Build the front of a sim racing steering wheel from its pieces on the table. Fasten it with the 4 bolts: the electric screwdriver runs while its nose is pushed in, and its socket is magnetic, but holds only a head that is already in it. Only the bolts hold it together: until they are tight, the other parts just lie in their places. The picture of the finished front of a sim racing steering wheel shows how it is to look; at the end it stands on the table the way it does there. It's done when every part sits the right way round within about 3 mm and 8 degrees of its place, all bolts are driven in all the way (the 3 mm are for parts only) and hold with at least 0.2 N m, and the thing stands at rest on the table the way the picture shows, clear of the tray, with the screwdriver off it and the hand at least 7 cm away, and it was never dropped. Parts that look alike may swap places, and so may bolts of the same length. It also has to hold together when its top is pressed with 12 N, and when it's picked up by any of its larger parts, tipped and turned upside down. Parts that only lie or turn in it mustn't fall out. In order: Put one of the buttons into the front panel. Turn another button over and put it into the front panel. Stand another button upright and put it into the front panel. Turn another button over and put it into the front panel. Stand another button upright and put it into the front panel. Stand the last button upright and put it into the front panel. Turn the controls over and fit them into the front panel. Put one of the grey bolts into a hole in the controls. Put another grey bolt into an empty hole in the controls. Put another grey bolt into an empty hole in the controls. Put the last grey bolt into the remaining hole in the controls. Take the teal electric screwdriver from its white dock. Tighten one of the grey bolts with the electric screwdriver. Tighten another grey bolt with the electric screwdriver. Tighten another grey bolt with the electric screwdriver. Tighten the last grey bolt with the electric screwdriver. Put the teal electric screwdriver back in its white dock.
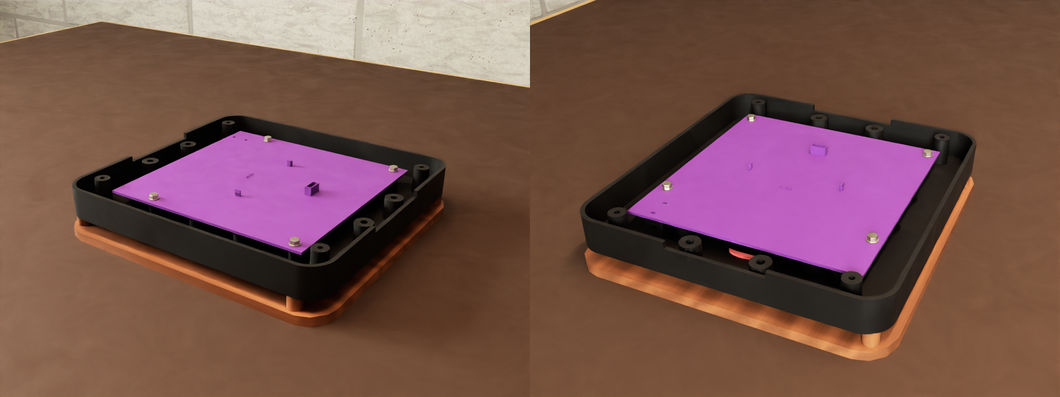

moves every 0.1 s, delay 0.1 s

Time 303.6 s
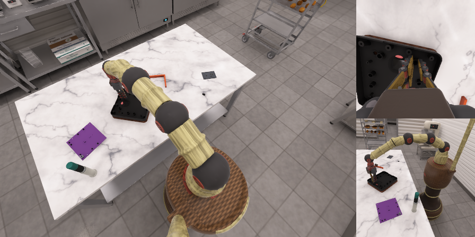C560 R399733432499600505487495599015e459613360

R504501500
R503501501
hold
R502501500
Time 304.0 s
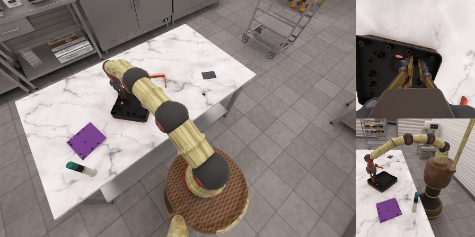C560 R399733432499600504487496599014e459614360

hold
R502500500
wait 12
R502500499
R501500498
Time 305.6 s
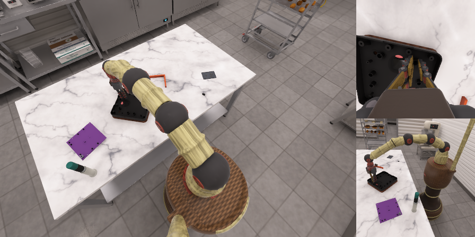C560 R399733432500600504487496599014e459614361

R501500497
hold
R502500497
hold
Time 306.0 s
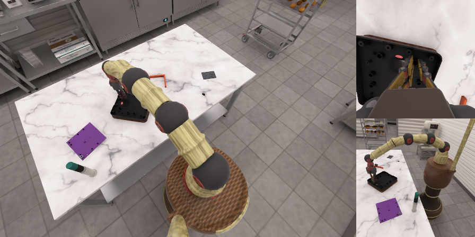C560 R398733432500600505487495599014e458614360

R503500498
hold
R503501499
R502501499
R501500499
